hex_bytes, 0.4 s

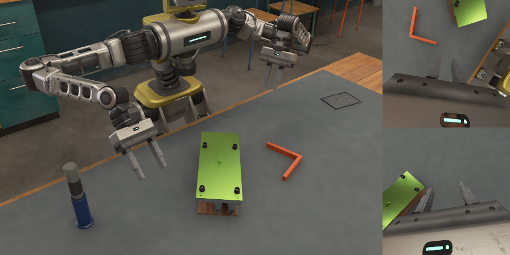R -98 592 638, 47 68 -56, -70 -11 -71, 61. L 277 572 1047, -21 92 -32, -82 0 57, 26. Base. Camera 785, 0 59 81, 100 -1 0

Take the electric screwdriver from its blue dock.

6F5BB455C6FEA429675D3800800800800800800C46800800800
